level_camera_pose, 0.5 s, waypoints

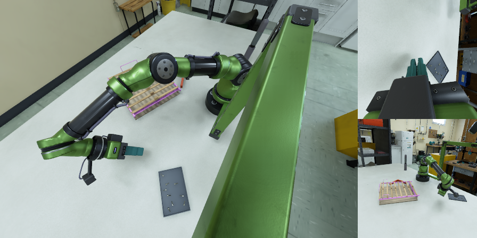R -150 449 105, 62 78 11, 78 -58 -24, 6. Camera 528, 0 88 47, 100 0 0
R462612276562578511578442476006

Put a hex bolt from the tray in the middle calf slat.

R449610291552585513576448538004
